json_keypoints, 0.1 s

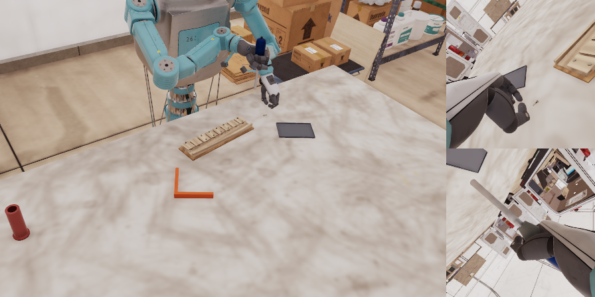R 534 21 316, 93 -37 -1, 37 93 2, 0, tips 36 63 103, 19 36 70, 5 35 69. L 447 161 40, 0 0 -100, -100 -1 0, 0, tips 18 -36 106, 18 -58 108, 6 -44 74. Base. Camera 1548 -922 1060, -61 47 -64, 57 82 6
{"right": {"points": [422.0, 64.9, 318.2, 530.0, 11.8, 316.2, 537.3, 30.4, 316.6], "thumb": [35.6, 63.2, 102.9], "index": [19.4, 35.9, 69.9], "middle": [5.0, 34.7, 69.4]}, "left": {"points": [447.2, 160.6, 160.2, 437.1, 160.7, 40.2, 457.1, 160.8, 40.1], "thumb": [17.5, -36.2, 105.8], "index": [18.3, -57.9, 107.8], "middle": [6.0, -43.6, 74.3]}, "base": [0.0, 0.0, 0.000]}

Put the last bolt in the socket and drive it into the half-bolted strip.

{"right": {"points": [421.7, 64.9, 319.4, 529.8, 11.8, 316.7, 537.1, 30.4, 317.1], "thumb": [34.5, 65.6, 102.0], "index": [20.8, 46.9, 56.0], "middle": [6.0, 44.7, 58.4]}, "left": {"points": [447.0, 160.5, 160.3, 436.8, 160.6, 40.3, 457.2, 160.7, 40.3], "thumb": [17.6, -36.1, 105.9], "index": [17.9, -57.7, 107.8], "middle": [5.8, -43.9, 73.8]}}
